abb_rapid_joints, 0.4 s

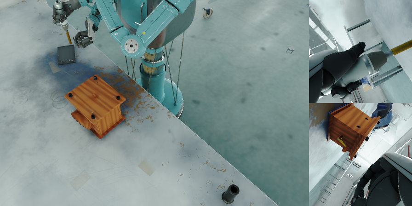R joints -4 22 -36 130 -19 -32 -53, 432 -77 213, 97 -15 -19, 16 99 1, 0, tips 18 40 106, 19 51 107, 7 44 68. L joints 58 0 -65 116 -16 -97 -19, 499 -32 378, 82 45 -36, -49 87 -4, 0, tips 66 -95 79, 21 -30 74, 5 -29 61. Torso joints 346. Base. Camera 798 879 1042, -40 -43 -80, -74 67 1
T_ROB_R: MoveAbsJ [-3.7,21.9,-36.3,130.5,-18.5,-32.2,-53.5], vmax, fine, tool0;
T_ROB_R: g_MoveTo 0.0;
T_ROB_R: Set_thumb [17.7,39.9,106.3];
T_ROB_R: Set_index [19.3,50.9,107.0];
T_ROB_R: Set_middle [6.6,43.7,68.1];
T_ROB_L: MoveAbsJ [58.0,-0.3,-64.9,115.9,-15.6,-97.4,-19.2], vmax, fine, tool0;
T_ROB_L: g_MoveTo 0.0;
T_ROB_L: Set_thumb [66.0,-95.3,78.9];
T_ROB_L: Set_index [20.7,-29.9,74.2];
T_ROB_L: Set_middle [4.7,-29.4,60.7];
Set_torso [346.3];
Set_base [0.0,0.0,0.0];

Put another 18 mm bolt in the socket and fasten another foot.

T_ROB_R: MoveAbsJ [-9.8,20.9,-37.5,134.7,-23.2,-32.3,-54.3], vmax, fine, tool0;
T_ROB_R: Set_thumb [17.8,40.8,105.8];
T_ROB_R: Set_index [19.6,49.7,106.0];
T_ROB_R: Set_middle [6.6,43.8,67.9];
T_ROB_L: MoveAbsJ [58.0,-0.4,-64.7,115.9,-15.4,-97.5,-19.3], vmax, fine, tool0;
T_ROB_L: Set_thumb [64.5,-95.8,79.3];
T_ROB_L: Set_index [21.3,-30.0,66.3];
T_ROB_L: Set_middle [5.2,-34.8,56.7];
Set_base [0.0,0.2,0.0];
